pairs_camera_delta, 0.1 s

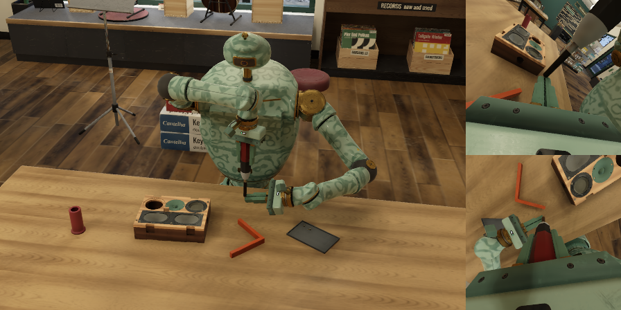R 42 15 1655, -1 87 49, -90 -23 38, 31. L 53 145 1732, -94 6 33, 15 -79 59, 2. Base. Camera 1089, 1 -87 -50

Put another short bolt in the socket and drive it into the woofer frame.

R: position x=+0 y=+0 z=-2 rotation rx=-0.2 ry=-25.9 rz=-15.2 grip=-6 | L: position x=+0 y=-1 z=-1 rotation rx=-0.4 ry=-0.1 rz=+0.2 grip=+1 | base forward=+0 left=+0 turn_left=+0.0
